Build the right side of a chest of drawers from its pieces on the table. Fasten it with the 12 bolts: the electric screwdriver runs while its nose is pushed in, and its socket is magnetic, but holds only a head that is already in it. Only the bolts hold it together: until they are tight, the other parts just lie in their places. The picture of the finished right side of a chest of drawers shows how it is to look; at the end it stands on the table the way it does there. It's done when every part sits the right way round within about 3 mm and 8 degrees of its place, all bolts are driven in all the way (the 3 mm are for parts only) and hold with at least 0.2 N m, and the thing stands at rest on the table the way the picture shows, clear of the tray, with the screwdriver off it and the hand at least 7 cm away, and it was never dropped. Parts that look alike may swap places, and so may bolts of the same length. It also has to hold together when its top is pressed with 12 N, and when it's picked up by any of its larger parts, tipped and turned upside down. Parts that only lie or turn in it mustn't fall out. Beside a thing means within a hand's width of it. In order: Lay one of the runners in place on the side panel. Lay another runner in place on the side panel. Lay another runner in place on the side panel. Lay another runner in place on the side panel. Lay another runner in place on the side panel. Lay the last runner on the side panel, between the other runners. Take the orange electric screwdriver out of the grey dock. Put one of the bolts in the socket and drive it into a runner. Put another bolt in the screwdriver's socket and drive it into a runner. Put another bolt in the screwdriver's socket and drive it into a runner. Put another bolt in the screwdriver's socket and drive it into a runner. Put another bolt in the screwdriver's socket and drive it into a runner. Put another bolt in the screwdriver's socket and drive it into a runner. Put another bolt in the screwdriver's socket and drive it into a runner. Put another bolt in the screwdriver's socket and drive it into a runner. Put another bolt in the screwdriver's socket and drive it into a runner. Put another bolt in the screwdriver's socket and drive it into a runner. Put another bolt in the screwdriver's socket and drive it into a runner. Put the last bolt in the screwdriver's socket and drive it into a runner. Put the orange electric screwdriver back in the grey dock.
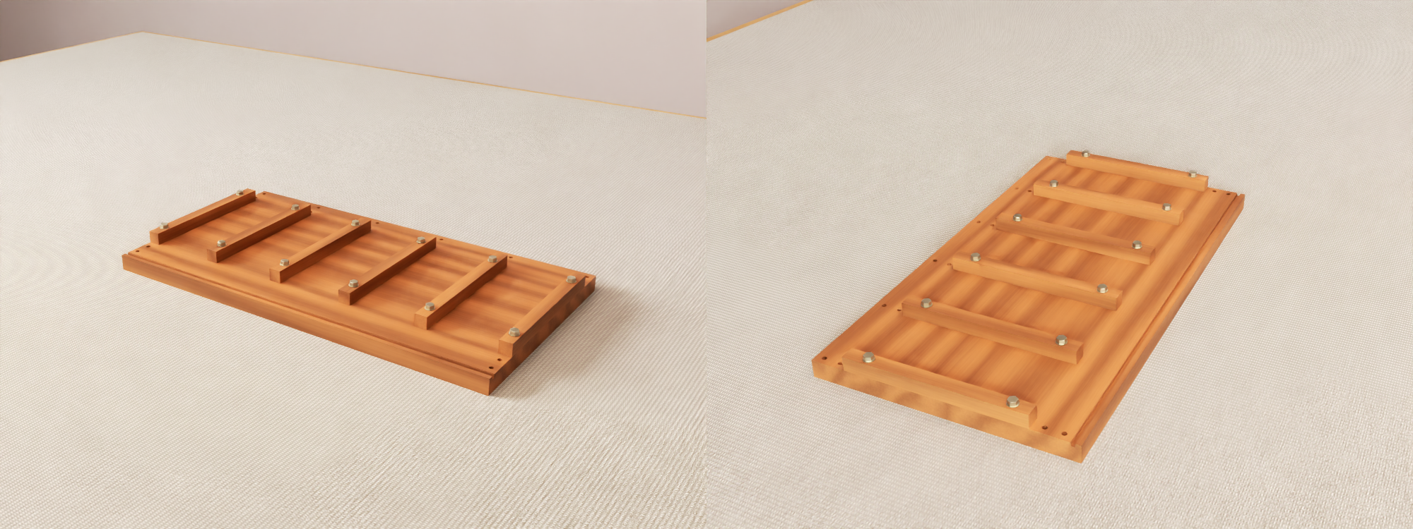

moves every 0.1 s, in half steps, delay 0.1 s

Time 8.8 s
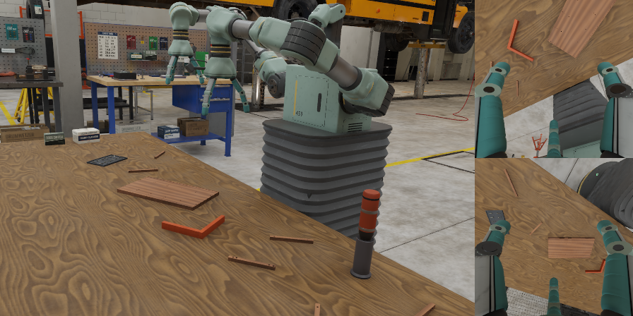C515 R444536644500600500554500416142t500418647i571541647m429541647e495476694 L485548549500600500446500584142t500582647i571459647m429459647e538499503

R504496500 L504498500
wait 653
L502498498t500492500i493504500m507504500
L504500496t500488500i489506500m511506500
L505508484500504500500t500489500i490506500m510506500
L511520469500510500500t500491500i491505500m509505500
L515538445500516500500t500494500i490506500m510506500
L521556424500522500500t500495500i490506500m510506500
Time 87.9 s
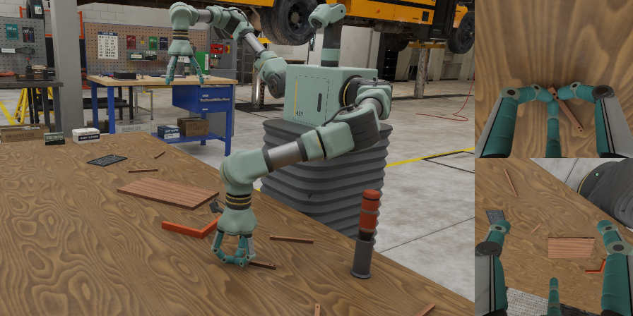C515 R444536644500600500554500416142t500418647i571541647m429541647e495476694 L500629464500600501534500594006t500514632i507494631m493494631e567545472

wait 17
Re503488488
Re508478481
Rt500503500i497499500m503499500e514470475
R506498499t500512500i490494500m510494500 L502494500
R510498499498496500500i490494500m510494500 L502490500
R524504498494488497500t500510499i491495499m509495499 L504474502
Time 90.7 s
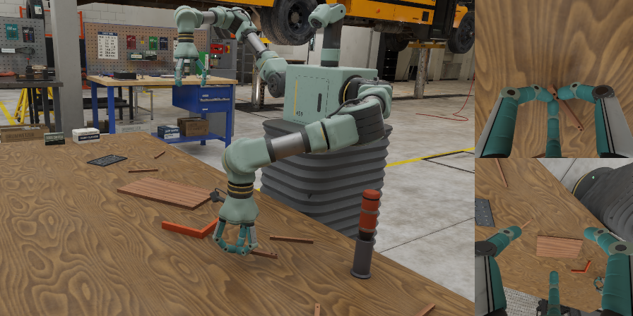C515 R452539642504600492568491427106t500436646i551530647m449530647e499477699 L501620466499600503528498596006t500514632i507494631m493494631e570540470

R611540475460426495500t500508500i490494499m510494499 L555450603538404507500
R609542469458426496500t500509500i490494495m510494495 L558458613546394506500
R601544465456426500500t500509500i490494492m510494492 L558464617550388500500
R598544462454428502500t500509500i488493487m512493487 L556468619557388495500
R588544459451428506500t500511496i489494490m511494490 L550470617559390489500
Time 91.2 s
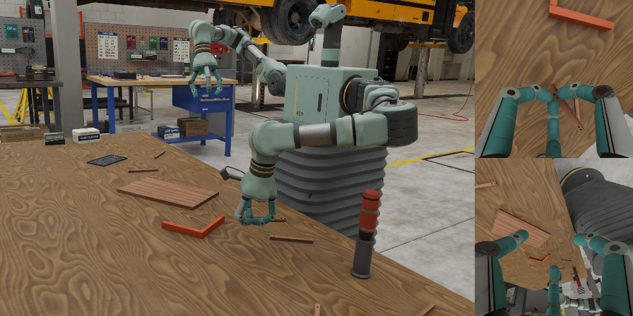C515 R473547636517594471593475473072t500448646i535520642m465520642e499496714 L510610485486597522471475592006t500514632i507494631m493494631e588541465

R580544455449430508500t500512492i490494494m510494494 L542470614564392483500
R571542448447432511500t500512489i491495498m509495498e453668510 L535470607568394478500
R561542443444436515500t500513490i495497500m505497500e445690489 L527470603571398472500
R552544438442438517500t500510494i497498500m503498500e448692473 L518470596575402466500e548542506
R544544434440440521500t500507497 L510468591578406463500
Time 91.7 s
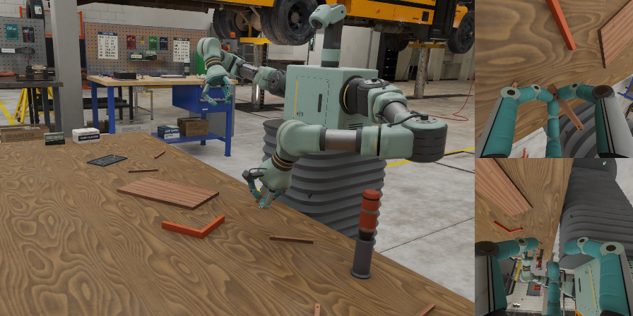C515 R489555626530582452594481527038t500467636i520512632m479512632e492527719 L518604508471585545418454534006t500514632i507494631m493494631e603548464

R537548425440442523500t500505499i499499500m501499500 L501472584580410459500
R529546418437446527500t500505500e476622456 L493472580582416455500
R520544411437450529500t500495501i498499499m502499499 L482470571585422449500
R508544404435452530500t500503500i499500500m501500500 L472470566589428446500
R497544397433456532500 L463470561591432442500e483542511
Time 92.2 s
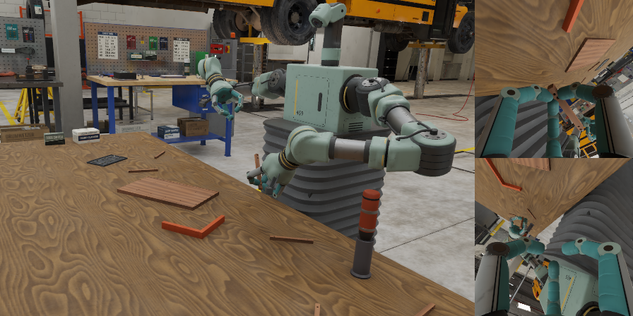C515 R496564611541564436577513562030t500475633i519511632m481511632e485556712 L517598525459565564410482461006t500514632i507494631m493494631e608556465

R487544390431458534500t500505499i501500500m499500500 L455472556592438440500
R478546386431464536500 L446472549594444436500
R472546381430466538500 L438474547594452434500
R465548376430472540500 L430472542596458430500
R457546372428474542500 L426472542596466430500
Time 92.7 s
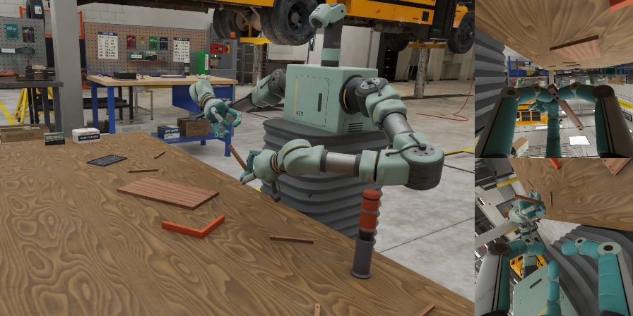C515 R494572590549542424550558564028t500478633i519511632m481511632e482580695 L508592536451539578439549437006t500514632i507494631m493494631e603565468

R451546367428478544500 L422472537596472430500
R448546363426482544500 L423474535594478432500
R444546363428486544500 L429476528584484439500
R443546367430490542500 L440480523569490450500
R450538383438494539500 L461486515547496466500
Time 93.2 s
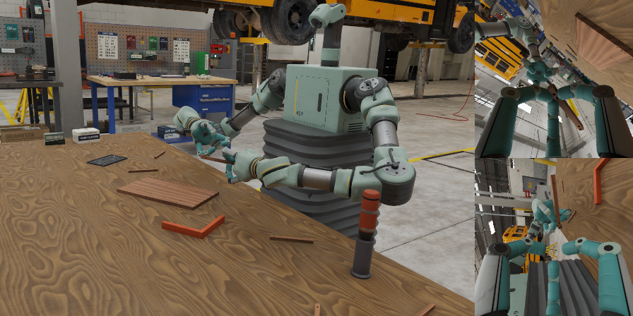C515 R484581564554517418521592533028t500478633i519511632m481511632e483598670 L492586543447510584485596478006t500514632i507494631m493494631e591577474

R460530406451498532500 L477490510528498480500
R473518437466500521500
R485508463481502512500
R493502483 L502496502502498500500
hold
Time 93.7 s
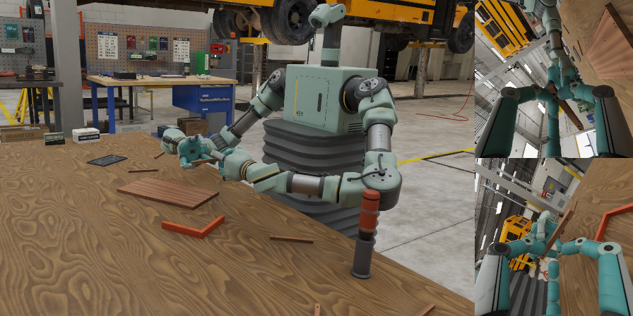C515 R476587546555501416501600502028t500478633i519511632m481511632e484603651 L487585545446501584500600500006t500514632i507494631m493494631e587581477

R500498500498500502500
hold
hold
hold
hold
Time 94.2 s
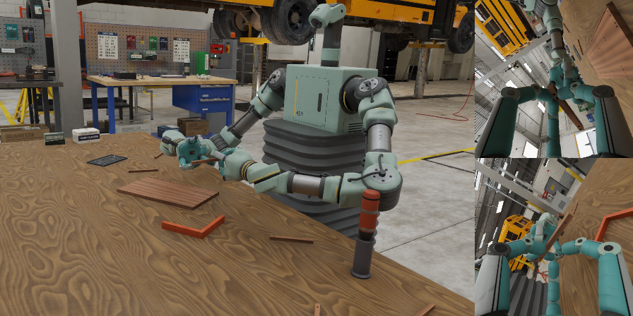C515 R476587545555500416500600500028t500478633i519511632m481511632e484603650 L487584545446500584500600500006t500514632i507494631m493494631e587581477

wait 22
R502498498
R505498494498502498500
R510498483498504496500
R516498473497504494500
R521498468497504494500e521520468
R523498468497504494500
R518496473
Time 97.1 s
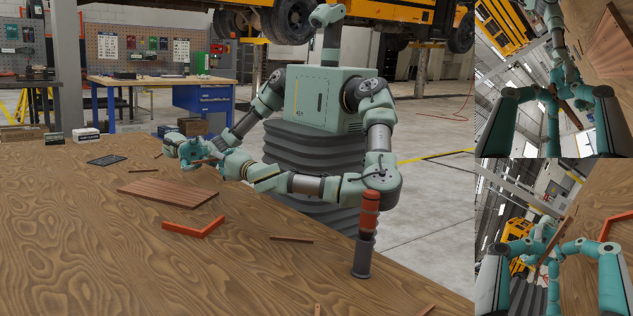C515 R477587542553498415502600499028t500478633i519511632m481511632e486605647 L487584545446500584500600500006t500514632i507494631m493494631e587581477

R514496479
hold
R506496495
hold
R502496500
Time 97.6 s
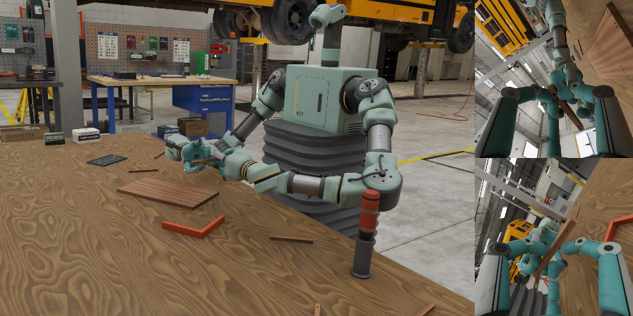C515 R480587537552496415505600498028t500478633i519511632m481511632e488607644 L487584545446500584500600500006t500514632i507494631m493494631e587581477

hold
Rt500504500i496498500m504498500
hold
Rt500504500i496498500m504498500
Rt500504500i496498500m504498500
Rt500504500i496498500m504498500
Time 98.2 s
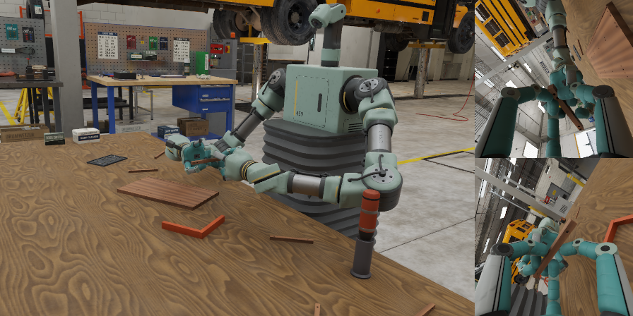C515 R480587537552496415504600498022t500481633i516509632m484509632e488607644 L487584545446500584500600500006t500514632i507494631m493494631e587581477

Rt500504500i496498500m504498500
Rt500499500i496498500m504498500
Ri496497500m499500500
Rt500500499i500499500m500499500
Rt500505498i498498498m503498498
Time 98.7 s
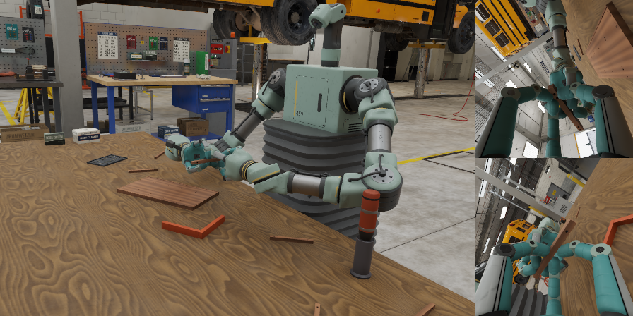C515 R480587537552496415504600498013t500483633i511507633m488507633e488607644 L487584545446500584500600500006t500514632i507494631m493494631e587581477

Rt500508496i494496495m508495495
Rt500509495i491494492m511494492
Ri492494493m508494493
Rt500509495i494493495m505493496
Ri495493496 Li498509496
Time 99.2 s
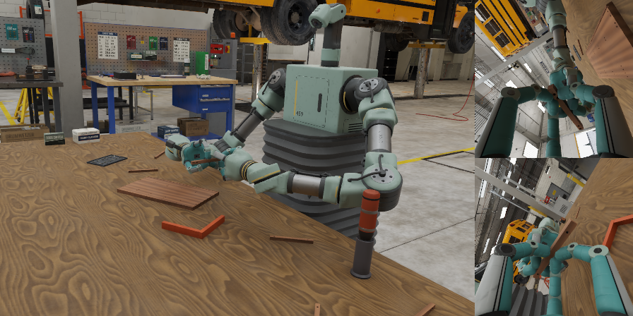C515 R480587537552496415504600498007t500485632i507507630m493507630e488607644 L487584545446500584500600500006t500514632i507494631m493495631e587581477

Rm504493496
hold
Ri496492495m503492496
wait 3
Rt500509494
Ri497492495m502491496
Lt500492495i497505497m500506498
Lt500497498i499502499m500502499
Lt500501500i501500500m499500500
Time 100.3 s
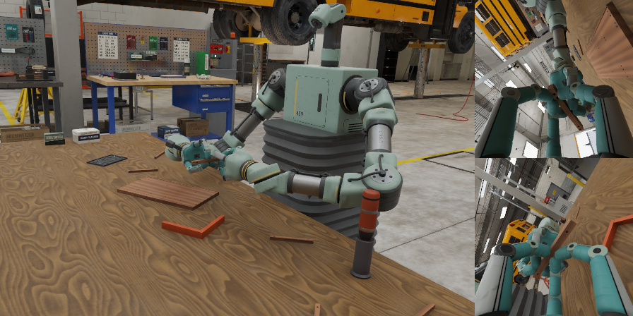C515 R480587537552496415504600498006t500485633i507506631m493506631e488607644 L487584545446500584500600500006t500514632i507494631m493494631e587581477

Lt500502500i502499500m498499500
Ri498492496m501491497 Lt500503500i503499500m497499500
Lt500504500i504498500m496498500
Lt500512501i514494500m487494500
Rt500510493 Lt500508500m487494501
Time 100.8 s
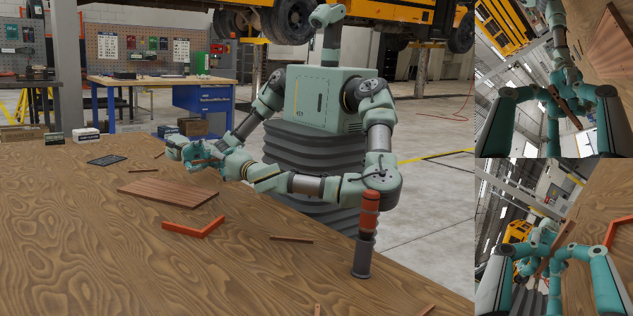C515 R480587537552496415504600498006t500485633i507506631m493506631e488607644 L487584545446500584500600500013t500518632i509492632m490493631e587581477

Rm500491497 Lt500504500i509496501m491496501
Ri499491496 Lt500499500
hold
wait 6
L502498498
L506498495
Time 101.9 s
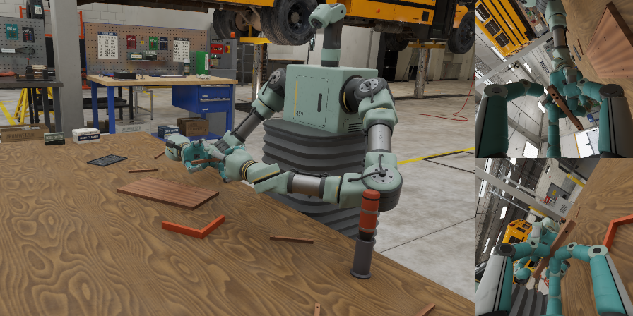C515 R480587537552496415504600498006t500485633i507506631m493506631e488607644 L487584545446500584500600500034t500525633i521487633m479487632e587581477

L518498477
L533498463498500498500t500497500i498502500m502502501
R502498502500500502500t500511492 L561500449492500495500t500497499i497502499m502502499
R497500506502500504500 L587502445485502491500t500494497i493504496m506504496
R485504515507500511500 L614506458471502483500t500492496i490506494m510505494
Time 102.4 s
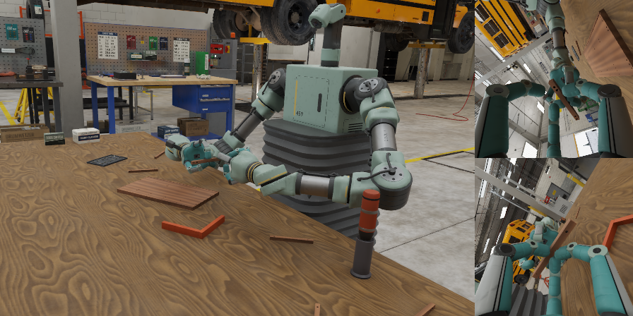C515 R480587537552496415504600498006t500485633i507506631m493506631e488607644 L492585539446502584502600498029t500522632i519489632m480489632e592579475

R468508527515500517500 L634508478462502475500t500493497i491505495m509505495
R444516545523498530500 L645510495452500470500t500503502i504498503m497498503
R426524562533498539500 L648512501449500467500
R409526574540496548500i499491497 L639512498447500465500m493496505
R401530580544494552500 L627514493447500465500
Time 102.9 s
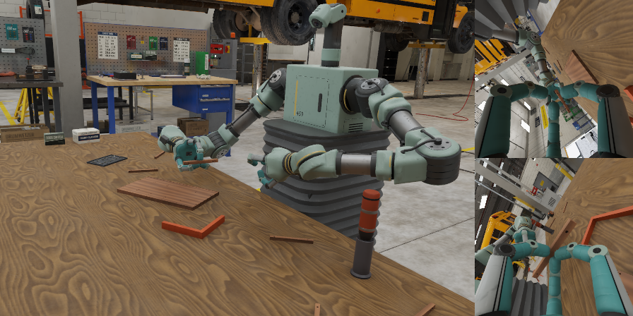C515 R473590542552512415491599508006t500485633i507506631m493506631e481601649 L516588535448530580516595475022t500520631i516491631m484491630e613560467

R397530581545492554500 L610514483445502463500t500501501
R396534583547490554500t500509495i493495494m506495494 L595514472445502463500
R397534581548488552500 L576514458443500463500
R397534581550488551500 L557516447443500463500
R397534579550486551500i494494494 L538518435443500463500
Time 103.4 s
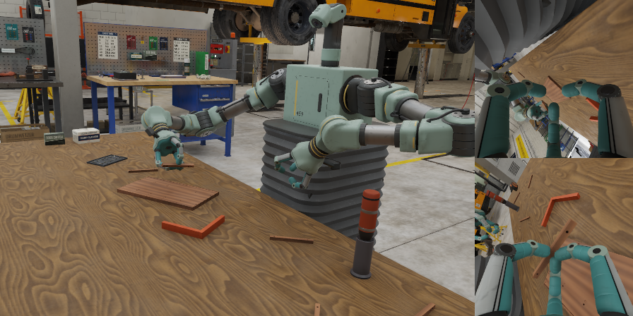C515 R451599559543557430454581536006t500485632i506506631m494507630e466580657 L539593530462570560538571441028t500522633i519489632m481489633e625544466

R397534579550484551500 L519518423443500463500
R399536580552482549500 L500518412445500463500
R399536580552480547500 L484518402445500465500
R399536580554480545500e477436460 L471516395445500465500
R401536578554478545500 L463516394447500465500
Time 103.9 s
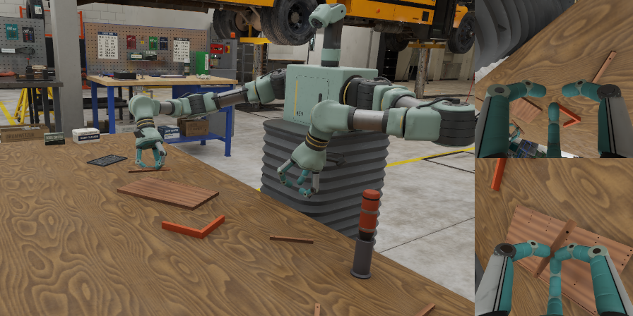C515 R430608575526587459427546551006t500486632i506507631m494507630e458563656 L542598512482594529551534421028t500522633i519489632m481489633e617538464

R405536576552478543500 L460514404452500470500
R410538570551478539500 L465512421460500474500
R425540560543482532500 L475508446473502484500
R442542547536486523500 L486504471483502488500
R465540531523492516500 L495500488
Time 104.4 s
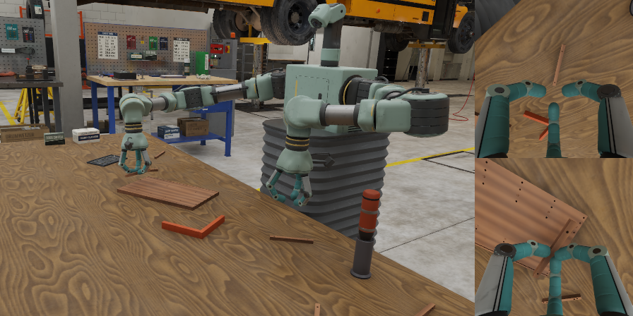C515 R412616590505600492413508549006t500486632i506507631m494507630e456554648 L536601495499600502555503416028t500522633i519489632m481489633e600533463

R482534519513494509500 L500498496496500498500
R493524509 L500498500
hold
R500504500
hold
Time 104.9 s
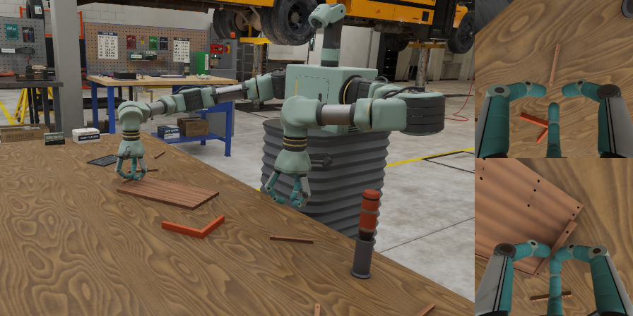C515 R408622593500600501411500546006t500486632i506507631m494507630e456555645 L535601494501600500555500416028t500522633i519489632m481489633e598533463

hold
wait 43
R502500502502500504500
R502504502503500508500
R504506504
hold
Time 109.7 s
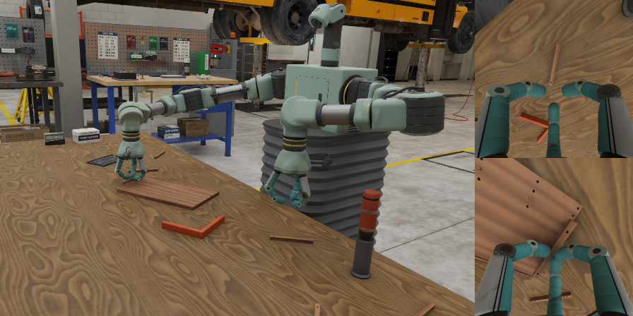C515 R408623593499600501411498546006t500486632i506507631m494507630e456555645 L535601494501600500555500416028t500522633i519489632m481489633e598533463

R504504502
R502504502
R502504500
R502504500
hold
